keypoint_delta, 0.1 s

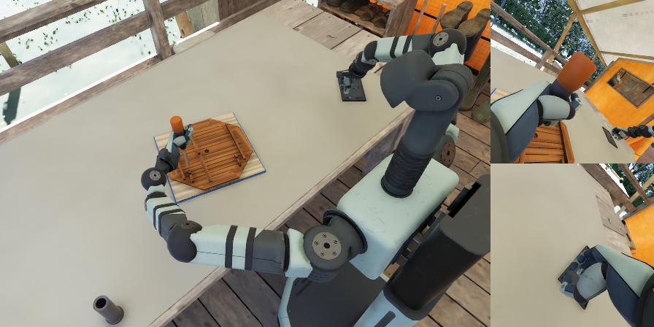R 354 940 1088, -7 98 -18, -8 17 98, 3, tips 14 28 91, 15 51 92, 6 36 62, -8 33 55. L -177 788 747, 89 -5 46, 46 -2 -89, 0, tips 29 -53 87, 17 -31 58, 5 -30 58, -8 -28 52. Base. Camera 994, -3 79 62, 100 4 0

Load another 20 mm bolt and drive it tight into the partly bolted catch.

R530502525510506522507502513t500500500i500500500m500500500r500500500 L500499500502501496498501504t499498498i501492489m500491489r499490492 B500500500
